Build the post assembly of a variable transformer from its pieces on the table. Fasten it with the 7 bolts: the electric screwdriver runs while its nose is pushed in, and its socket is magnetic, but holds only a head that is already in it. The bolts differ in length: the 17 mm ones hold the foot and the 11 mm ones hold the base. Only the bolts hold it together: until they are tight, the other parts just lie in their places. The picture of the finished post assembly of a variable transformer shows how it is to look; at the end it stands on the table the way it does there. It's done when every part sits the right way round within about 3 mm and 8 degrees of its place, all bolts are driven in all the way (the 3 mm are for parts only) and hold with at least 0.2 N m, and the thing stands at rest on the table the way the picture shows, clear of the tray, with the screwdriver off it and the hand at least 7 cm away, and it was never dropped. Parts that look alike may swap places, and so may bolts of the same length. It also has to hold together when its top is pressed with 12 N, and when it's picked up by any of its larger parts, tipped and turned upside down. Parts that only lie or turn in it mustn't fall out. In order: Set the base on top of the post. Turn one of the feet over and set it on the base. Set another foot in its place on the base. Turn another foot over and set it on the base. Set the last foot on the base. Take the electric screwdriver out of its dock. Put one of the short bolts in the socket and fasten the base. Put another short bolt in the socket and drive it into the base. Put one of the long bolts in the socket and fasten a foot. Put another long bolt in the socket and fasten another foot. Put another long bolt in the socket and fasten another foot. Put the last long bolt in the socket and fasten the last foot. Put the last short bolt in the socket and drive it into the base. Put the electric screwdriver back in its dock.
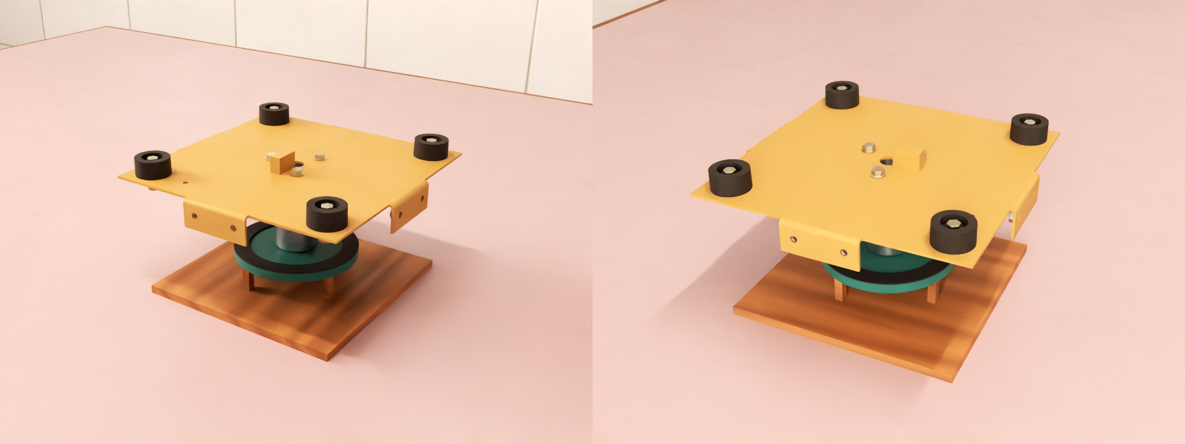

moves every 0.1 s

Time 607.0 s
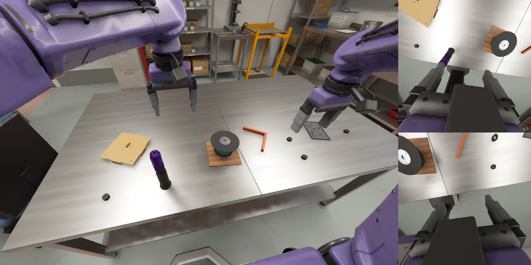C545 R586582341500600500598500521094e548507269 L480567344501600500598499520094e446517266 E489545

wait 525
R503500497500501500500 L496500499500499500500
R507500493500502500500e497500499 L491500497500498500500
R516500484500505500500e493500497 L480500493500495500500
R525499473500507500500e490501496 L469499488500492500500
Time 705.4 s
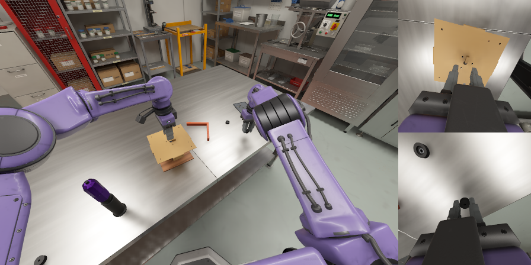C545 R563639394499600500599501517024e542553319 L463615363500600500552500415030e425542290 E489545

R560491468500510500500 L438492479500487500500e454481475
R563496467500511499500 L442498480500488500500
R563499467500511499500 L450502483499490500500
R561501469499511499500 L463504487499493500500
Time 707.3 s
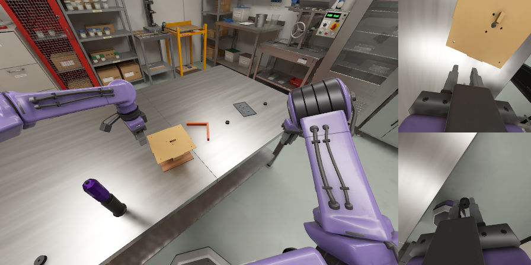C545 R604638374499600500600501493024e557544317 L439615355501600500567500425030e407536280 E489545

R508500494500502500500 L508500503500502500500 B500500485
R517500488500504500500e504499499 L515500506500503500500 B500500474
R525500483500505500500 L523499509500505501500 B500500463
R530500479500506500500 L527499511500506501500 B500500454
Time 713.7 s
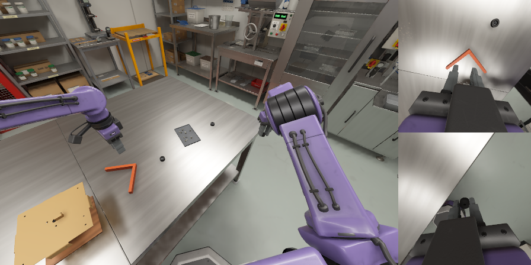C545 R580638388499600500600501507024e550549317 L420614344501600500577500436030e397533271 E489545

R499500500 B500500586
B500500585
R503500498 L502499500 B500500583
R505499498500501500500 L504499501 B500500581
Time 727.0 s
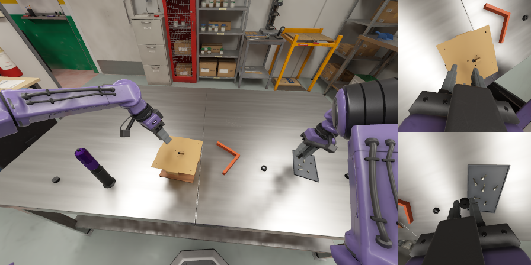C545 R606633351478598499596522481024e567535301 L466608351544590502569468435036e396537282 E497545

R425476481500495527500e502472477 L533472454480473447500
R425476479500495527500 L533472453477476446500
R424476479501495527500 L532472454474480446500
R425477479501496527500e508479477 L531475455472484447500
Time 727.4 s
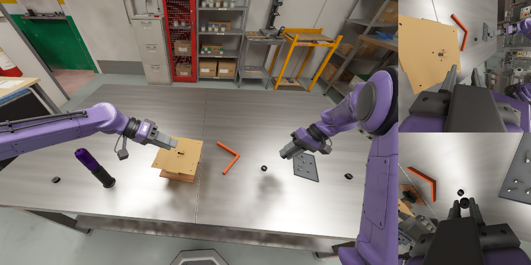C545 R583626345452588498587547485024e567526294 L476600337584554503551422465036e378551272 E497545

R425477480501496528500 L530479458473488451500
R426477482501496528500e511486481 L527486464475492458500
R426476482502496528500 L523493473480495467500
R426475481502496527500 L518500483487498478500
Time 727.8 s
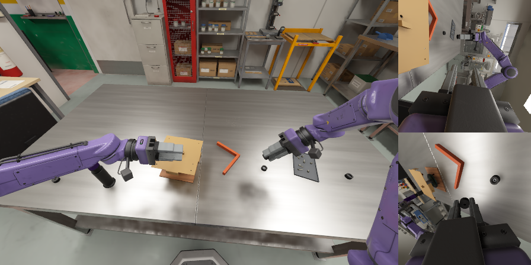C545 R561619339430571497571569489024e570521288 L485595325599511504511401493036e371568267 E497545

R426475481502497527500e514492485 L512504490492499487500
R426475481502497527500
R427476482503497527500e514499493
R428475482503498526500
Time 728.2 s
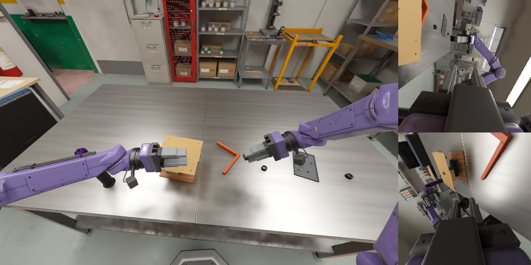C545 R538611333413549495550587493024e574519284 L488596323600500505500400499036e371572268 E497545

R429475482503498526500 L500500500500500499500
R429475482503499526500e514507505 L500500500
R429475482503499525500
R432477483503499524500
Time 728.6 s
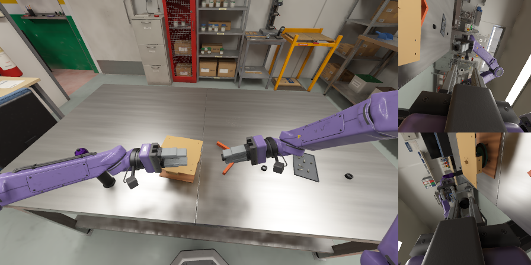C545 R516604327403525495525597497024e578521284 L488596323600499505499400500036e371573268 E497545

R437479484503500522500e506515516
R446482486502500518500
R456486489502501514500
R468490492501500510500
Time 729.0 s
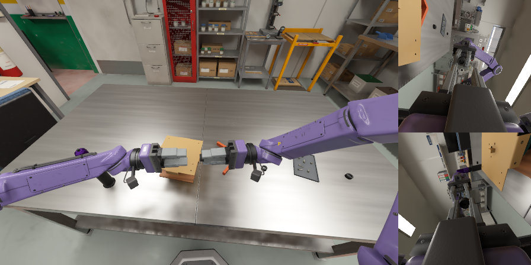C545 R498598323400505494505600500024e579525289 L488596323600499505499400500036e371573268 E497545

R479493495
hold
hold
hold
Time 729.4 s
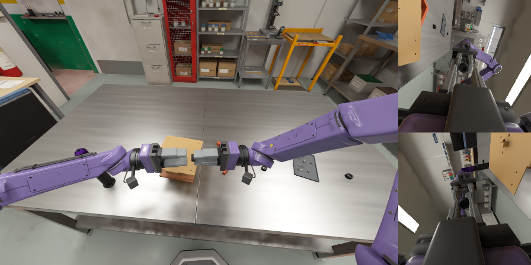C545 R493596321400500494500600500024e579527291 L488596323600499505499400500036e371573268 E497545

R499500500
hold
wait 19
L502500499
L505501499
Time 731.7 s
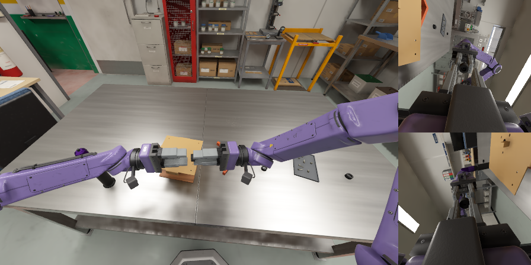C545 R493596321400500494500600500024e579527291 L488596323600499505499400499036e371573269 E497545

L508501499
L510501499
L511501500
L511500499
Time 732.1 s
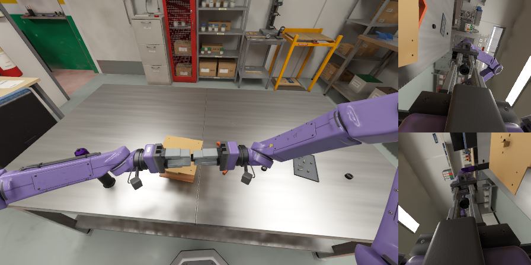C545 R493596321400500494500600500024e579527291 L491596323600499505499400499036e372573270 E497545

L509500500
L505500500
hold
L501500500500500500464
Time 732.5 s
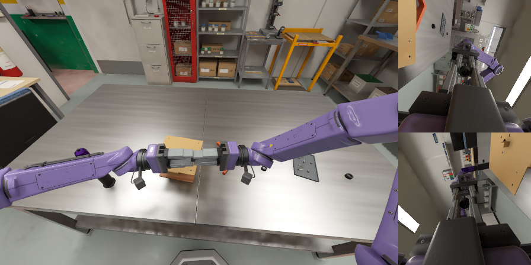C545 R493596321400500494500600500024e579527291 L493596323600499505499400500036e373573272 E497545

hold
hold
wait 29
R500500500500500500515
R500500500500500500512
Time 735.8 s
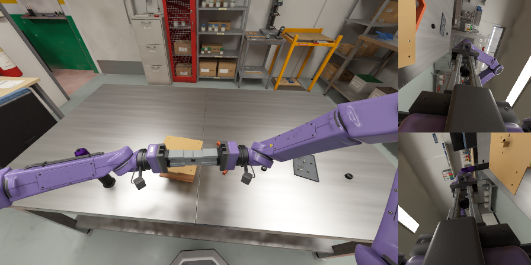C545 R493596321400500494500600500036e579527291 L493596323600499505499400500024e373573272 E497545

R502500500 L498500499
R507500500 L493500499
R515501501500501499500e504497496 L487499497500500501500
R529506503501501494500 L480499490500500502500
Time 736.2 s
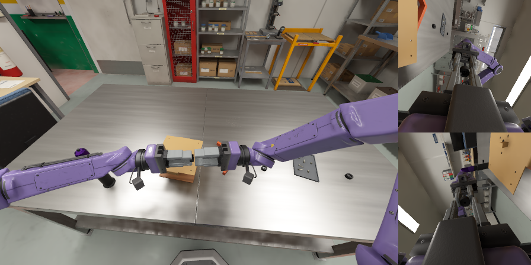C545 R495597321400500495500600500036e580526290 L491596322600499505500400500024e372573271 E497545

R542512506501500487500 L473498484500500507500
R554521510501500477500e490478478 L465498483500501517500
R561527514501500469500 L459499490499501528500e487480458
R565531517502500463500 L457501507498501541500
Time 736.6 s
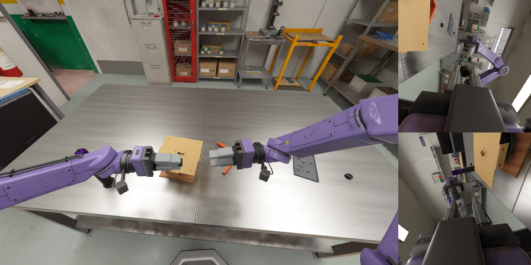C545 R509602324402519495519598501036e578521285 L482596318599513504513401499024e367569260 E497545

R567533520502500459500e455478483 L457504525497500552500
R568535521502500457500 L459508545497499560500
R570537521502500455500e442491496 L462510558498497564500
R571538521502500454500 L466514566499497563500
